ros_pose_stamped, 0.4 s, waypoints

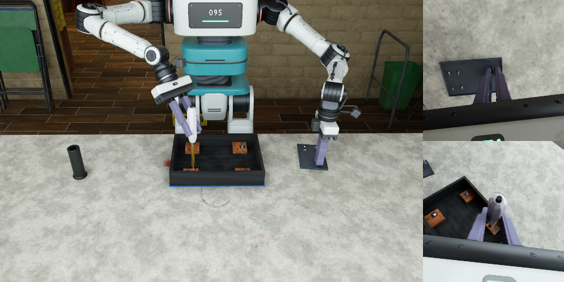R 581 -78 183, 48 43 -77, 67 -74 0, 28. L 532 360 26, 4 0 -100, 100 -5 4, 9. Base. Camera 1538 -31 781, -83 1 -56, 1 100 0
right_pose: {position: {x: 0.5806, y: -0.0780, z: 0.1828}, orientation: {x: -0.877, y: -0.338, z: -0.319, w: 0.121}}
right_gripper: {position: 0.0281}
left_pose: {position: {x: 0.5321, y: 0.3595, z: 0.0264}, orientation: {x: 0.726, y: 0.688, z: 0.014, w: 0.017}}
left_gripper: {position: 0.0089}
base: {forward: 0.0000, left: 0.0000, turn_left: 0.000}

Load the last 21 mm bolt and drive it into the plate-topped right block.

right_pose: {position: {x: 0.5804, y: -0.0781, z: 0.1837}, orientation: {x: -0.878, y: -0.335, z: -0.321, w: 0.120}}
right_gripper: {position: 0.0002}
left_pose: {position: {x: 0.5316, y: 0.3575, z: 0.0274}, orientation: {x: 0.726, y: 0.688, z: 0.002, w: 0.001}}
left_gripper: {position: 0.0094}
